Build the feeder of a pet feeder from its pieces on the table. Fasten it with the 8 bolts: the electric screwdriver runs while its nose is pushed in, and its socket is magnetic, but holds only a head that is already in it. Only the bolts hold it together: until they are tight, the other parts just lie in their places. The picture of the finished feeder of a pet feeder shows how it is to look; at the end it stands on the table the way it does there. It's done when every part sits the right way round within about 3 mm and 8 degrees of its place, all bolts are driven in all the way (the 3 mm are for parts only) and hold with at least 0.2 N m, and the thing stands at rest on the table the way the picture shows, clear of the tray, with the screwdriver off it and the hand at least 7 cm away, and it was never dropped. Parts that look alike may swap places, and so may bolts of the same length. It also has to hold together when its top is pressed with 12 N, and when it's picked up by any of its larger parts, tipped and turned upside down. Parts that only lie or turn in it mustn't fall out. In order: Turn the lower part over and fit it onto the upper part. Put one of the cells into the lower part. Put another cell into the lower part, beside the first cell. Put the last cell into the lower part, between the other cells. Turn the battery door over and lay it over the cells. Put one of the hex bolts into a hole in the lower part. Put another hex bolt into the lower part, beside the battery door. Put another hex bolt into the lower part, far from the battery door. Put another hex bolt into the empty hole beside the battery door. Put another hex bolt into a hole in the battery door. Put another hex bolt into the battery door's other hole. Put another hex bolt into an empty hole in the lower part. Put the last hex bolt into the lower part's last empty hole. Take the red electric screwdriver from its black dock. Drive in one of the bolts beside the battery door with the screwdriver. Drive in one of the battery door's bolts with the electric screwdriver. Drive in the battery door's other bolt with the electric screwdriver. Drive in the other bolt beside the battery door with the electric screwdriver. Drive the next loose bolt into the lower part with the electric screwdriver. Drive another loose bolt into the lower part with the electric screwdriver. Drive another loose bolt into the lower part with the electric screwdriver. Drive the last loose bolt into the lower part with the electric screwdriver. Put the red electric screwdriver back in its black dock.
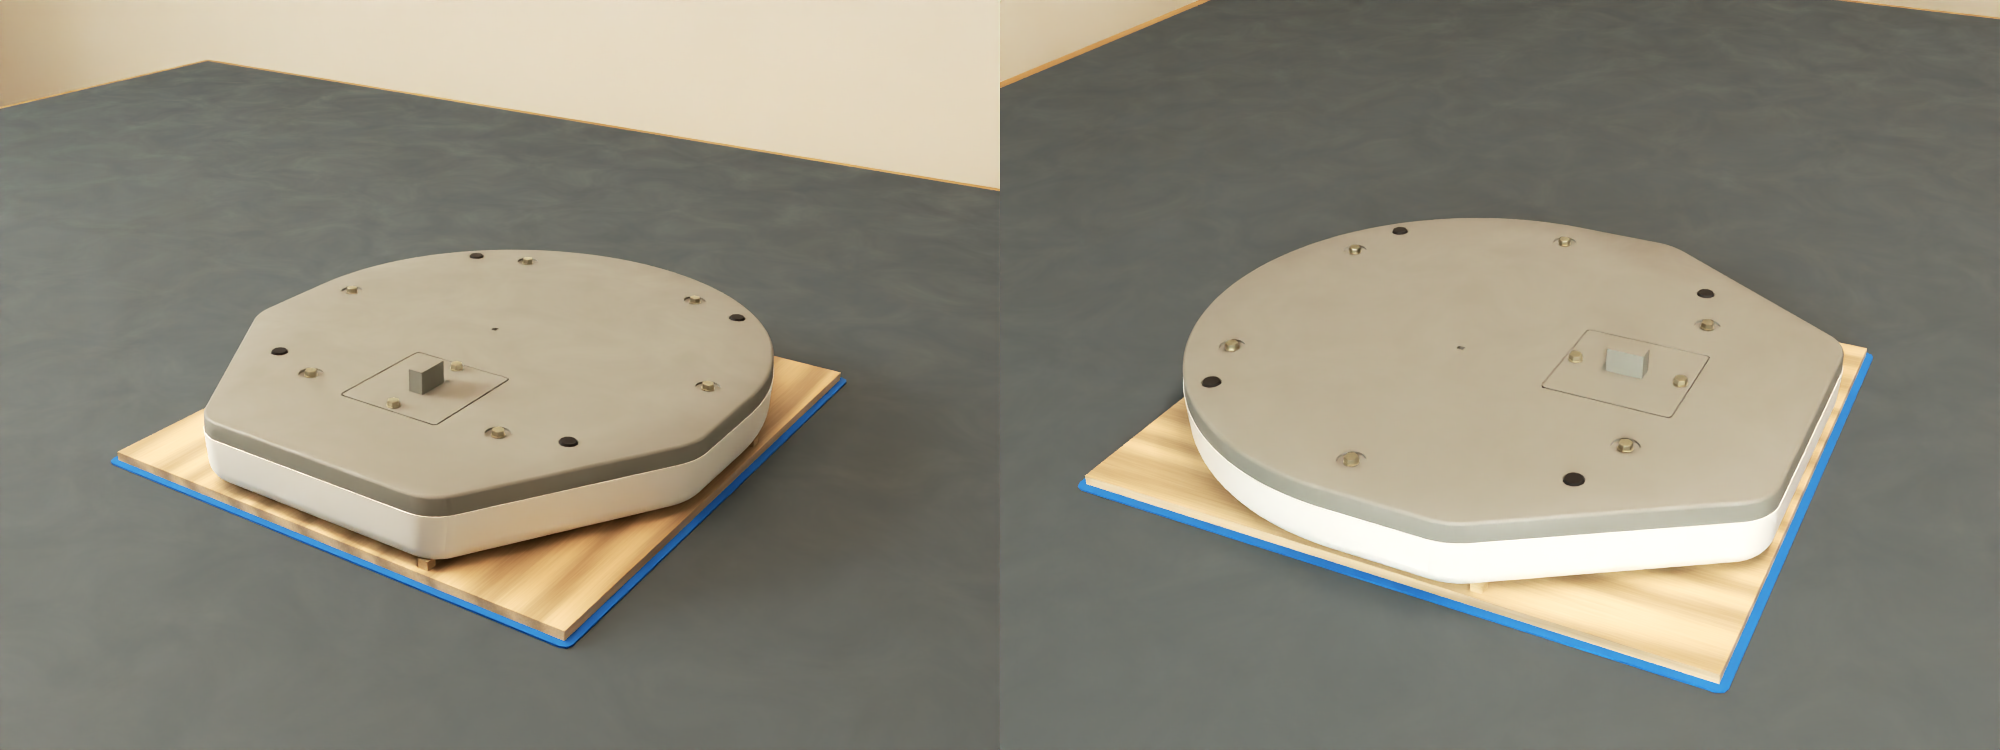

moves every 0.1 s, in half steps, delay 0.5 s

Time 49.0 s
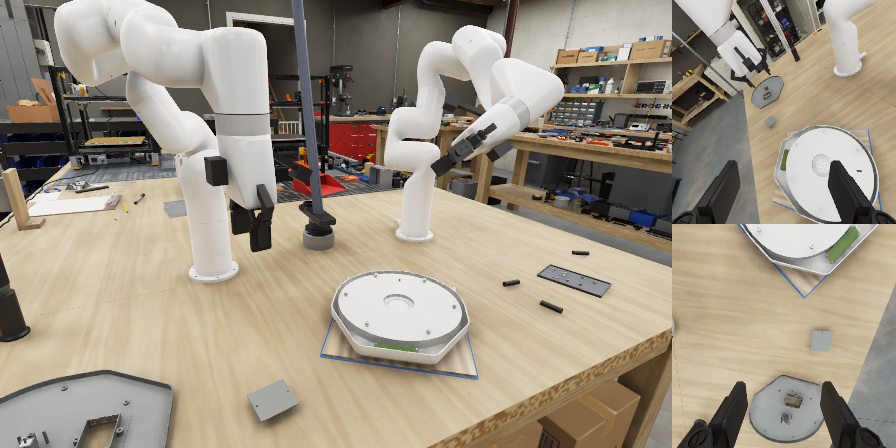C520 R467557379500600501552501415072e391482453 L555533423419549467492547588084e585476544

R481514485500536500500
R483514484500536500500
R483514484500538500500e511496501
R482516484500538500500
R482516484500538500500
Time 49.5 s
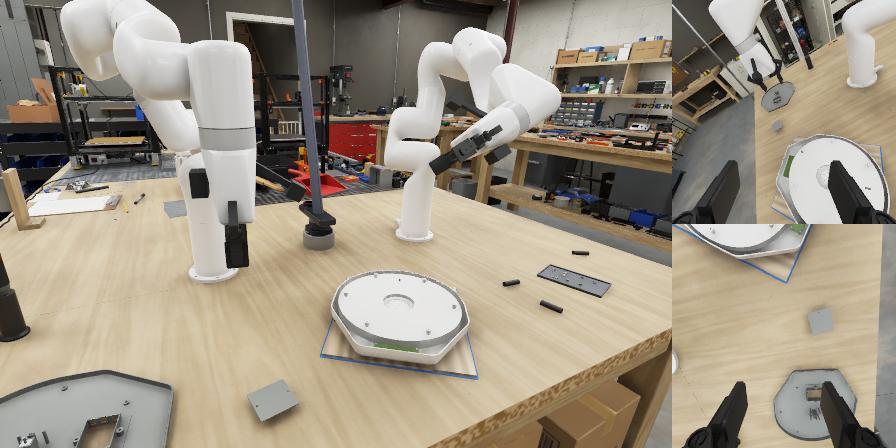C520 R463561375500600500520500402072e395480455 L554533421418542462482545588084e585477545

R483518484500538500500
R483518484498538499500
R481518485497538501500
R482516486500536500500
R482516486500538500500
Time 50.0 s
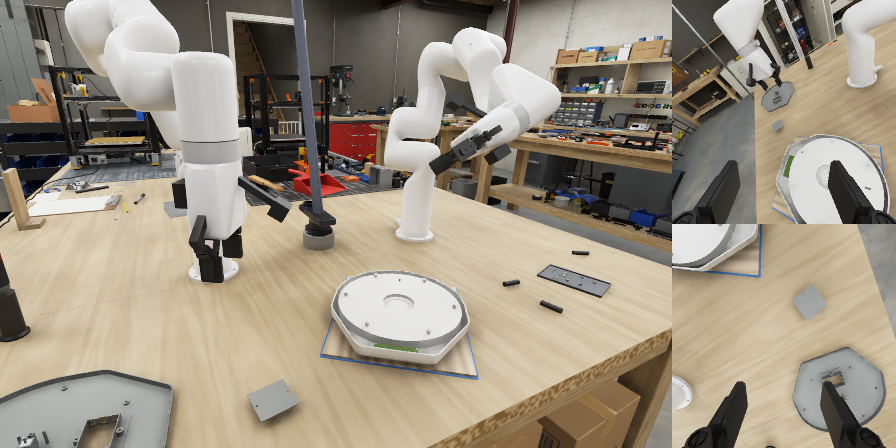C520 R458565370500600501486501401072e399479456 L554533421418543462483545588084e585477545

R482514484500538500500
R482516484500538500500
R482516484498536499500
R482516484500536500500
R483516484500536500500
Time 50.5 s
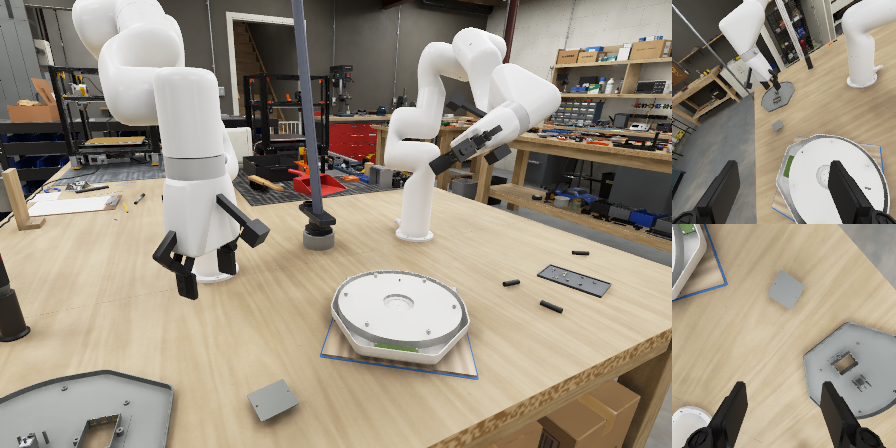C520 R453569367500600500453500412072e404477456 L554533421418543462483545588084e585477545

R483514484500538500500
R481514485500538500500
R483514484499536502500
R480516483497538501500
R482516484498538499500
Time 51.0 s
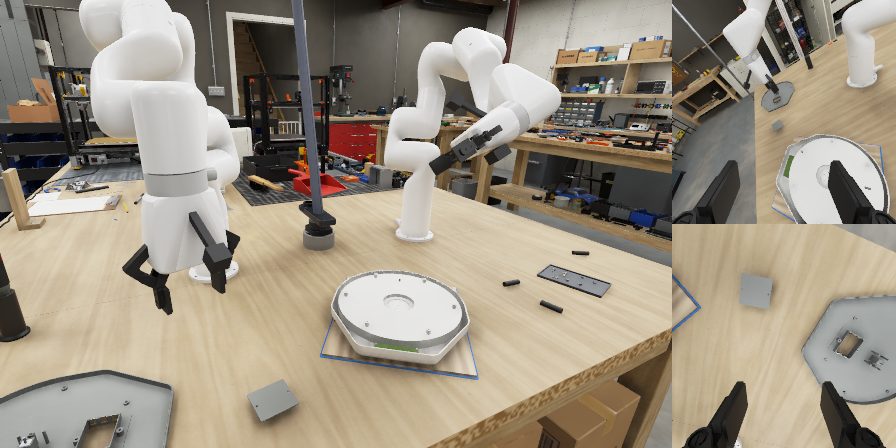C520 R448573362500600501426500433072e411476455 L554533421418543462483545588084e585477545

R481518485500538500500
R483516484500538500500
R483516484500536500500
R482516484500538500500
R482518486500538500500
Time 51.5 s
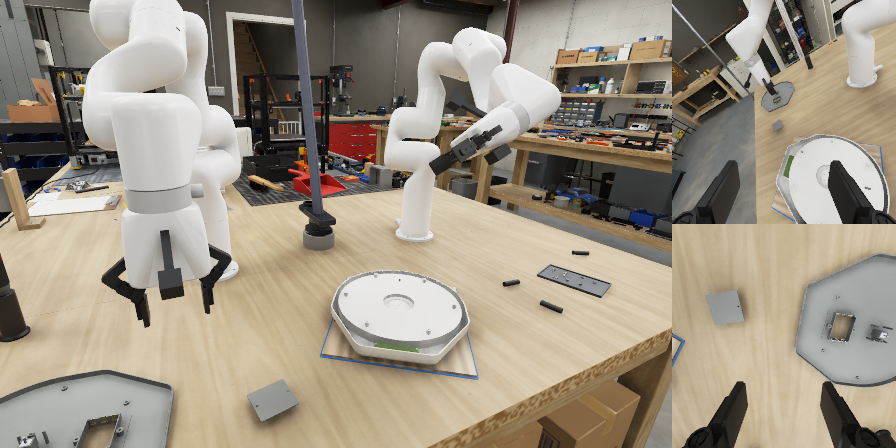C520 R444577358500600500408500462072e418475453 L554533421418543462483545588084e585477545

R482516486498536499500e536506487
R483516484498536499500
R483516484500538500500
R482516484500538500500
R483516484500538500500
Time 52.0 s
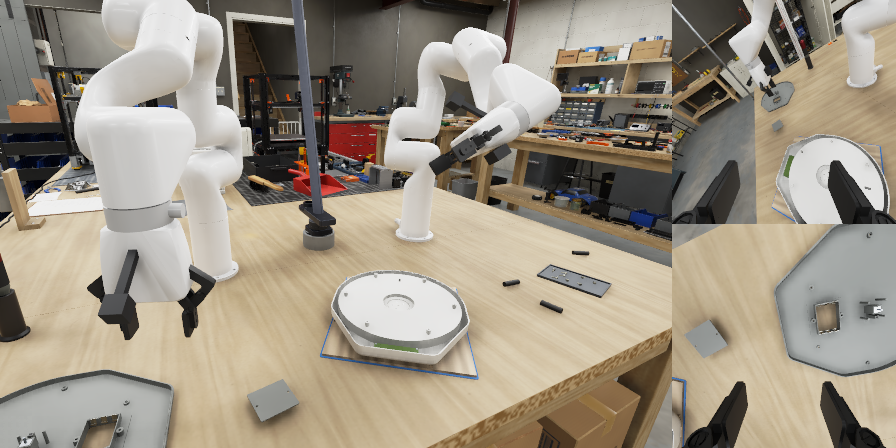C520 R439582354500600501400500496072e427476450 L554533421418543462483545588084e585477545

R484516483500538500500
R484516483500536500500
R482516484500536500500
R481516485499538502500
R481514485499538502500
